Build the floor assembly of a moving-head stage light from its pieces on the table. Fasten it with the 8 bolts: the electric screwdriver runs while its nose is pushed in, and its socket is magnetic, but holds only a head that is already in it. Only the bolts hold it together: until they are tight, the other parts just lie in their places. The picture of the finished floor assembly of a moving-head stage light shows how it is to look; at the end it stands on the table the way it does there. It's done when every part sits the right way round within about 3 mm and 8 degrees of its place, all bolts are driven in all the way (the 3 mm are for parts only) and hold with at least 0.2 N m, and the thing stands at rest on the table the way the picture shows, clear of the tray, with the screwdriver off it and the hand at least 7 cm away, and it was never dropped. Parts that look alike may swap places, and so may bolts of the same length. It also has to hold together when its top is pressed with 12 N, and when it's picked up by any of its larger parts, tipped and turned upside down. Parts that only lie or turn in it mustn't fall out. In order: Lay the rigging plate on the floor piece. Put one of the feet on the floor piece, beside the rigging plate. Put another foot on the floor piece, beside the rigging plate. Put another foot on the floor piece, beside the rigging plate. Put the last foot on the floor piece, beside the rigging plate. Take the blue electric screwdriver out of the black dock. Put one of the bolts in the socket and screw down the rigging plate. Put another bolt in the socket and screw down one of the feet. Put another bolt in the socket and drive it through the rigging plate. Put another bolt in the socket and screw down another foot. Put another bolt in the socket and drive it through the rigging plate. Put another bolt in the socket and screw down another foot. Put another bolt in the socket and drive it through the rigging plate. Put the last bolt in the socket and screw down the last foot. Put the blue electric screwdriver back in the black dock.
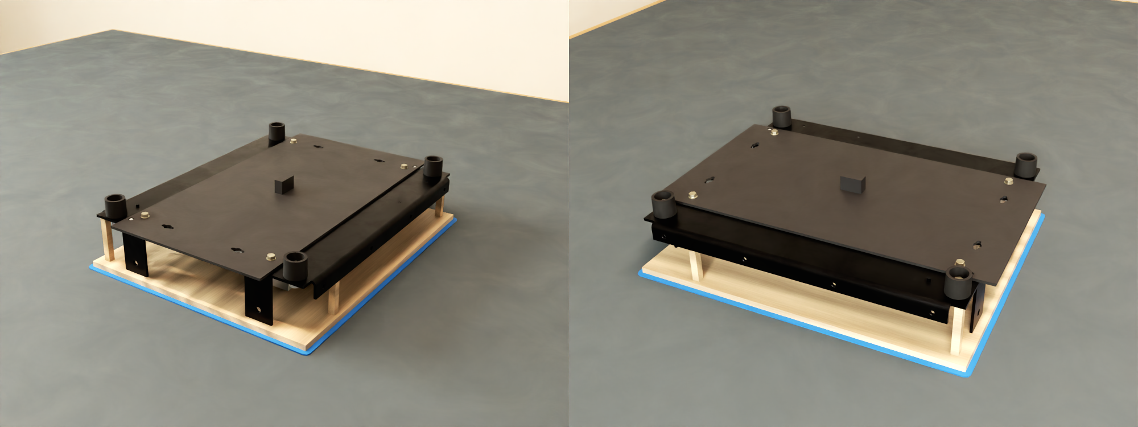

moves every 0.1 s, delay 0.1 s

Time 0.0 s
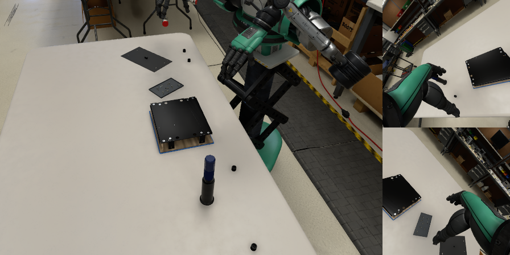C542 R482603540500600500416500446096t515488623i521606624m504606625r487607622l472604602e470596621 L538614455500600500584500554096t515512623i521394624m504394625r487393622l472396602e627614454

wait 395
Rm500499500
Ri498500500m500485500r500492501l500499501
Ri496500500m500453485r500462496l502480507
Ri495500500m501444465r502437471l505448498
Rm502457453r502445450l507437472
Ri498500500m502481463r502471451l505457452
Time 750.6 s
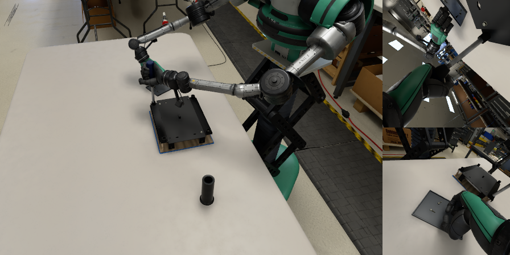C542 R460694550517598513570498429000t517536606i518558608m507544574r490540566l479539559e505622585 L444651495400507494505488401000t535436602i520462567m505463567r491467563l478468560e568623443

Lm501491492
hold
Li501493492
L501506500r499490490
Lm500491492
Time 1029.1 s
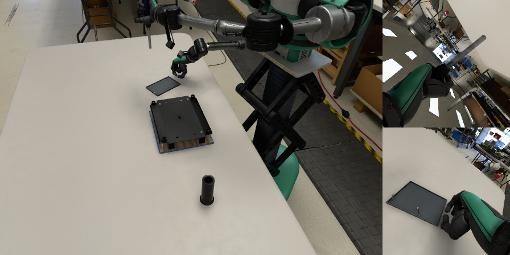C542 R481692559485598487432499574000t517537607i519558608m506543575r490540566l479539560e583650585 L440602528401507515485487402000t535436602i520462567m505463567r491467563l478468560e550580448

Lm500491492
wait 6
Li501493492
hold
Lr499489491
hold
hold
hold
Ll499490487
hold
hold
hold
R500499500i500499500 Ll500490487
R498496500500498500500e495499509
R494493501500495500500e489498518
R489490502500489500500e484496527
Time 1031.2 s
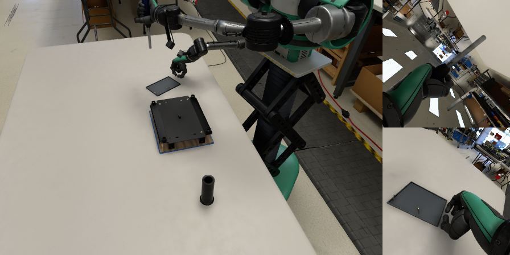C542 R480690559485598486430499571000t517536607i519557608m506543575r490540566l479539560e581650589 L441601528401507515485487402000t535436602i520462567m506463567r491467563l478468560e550580448

R484489502499483500500
R481488503499477500500
R480489503500474500500
R480490502500472500500e477485537
R481491502500471500500
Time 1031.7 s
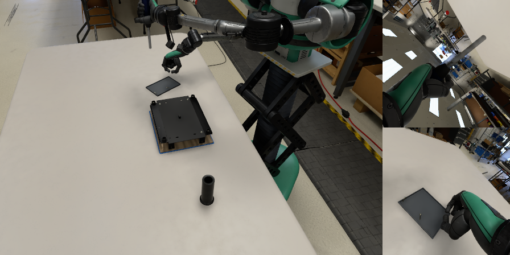C542 R470685559493598481406500533000t517536607i519557608m506543575r490540566l479539560e570645604 L441602528401507515485487402000t535436602i520462567m506463567r491467563l478468560e550580448

R481491502499471500500 Li500493492
R482491502499472500500
R483491502499472500500
R483491503499473501500
R484492502499476501500 Lr499490490
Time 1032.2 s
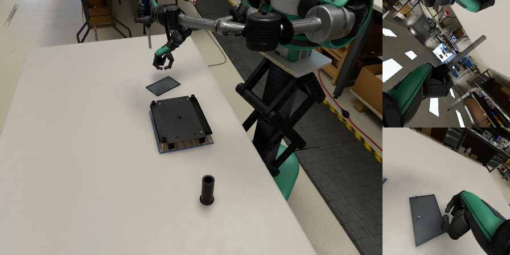C542 R462681560503598480401501488000t517536607i519557608m506543575r490540566l479539560e556634620 L440602528401507515485487402000t535436602i520462567m506463567r491467563l478468560e550580448

R487493502499480500500
R491496501500486500500
R495498501500492500500 Li501493492
R498499500500496500500
hold
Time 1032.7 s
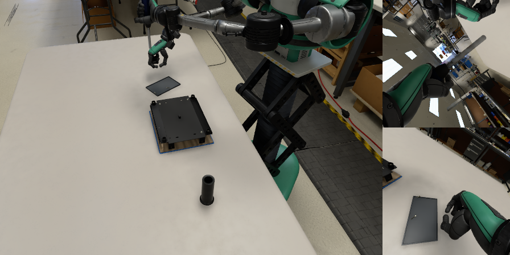C542 R458679561508598481406501466000t517536607i519557608m506543575r490540566l479539560e548627625 L440602528401507514485487402000t535436602i520462567m506463567r491467562l478468560e550580448

hold
hold
hold
Ll499490488
hold
hold
hold
hold
hold
hold
hold
Lm499491492
Lr498490491l499491487
hold
hold
hold
hold
hold
Lr499490491l500490487
Lm500491492
hold
hold
hold
hold
Lr499490490
hold
hold
hold
Lm500491491
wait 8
Ll500490486
Lm501491492r500490490
hold
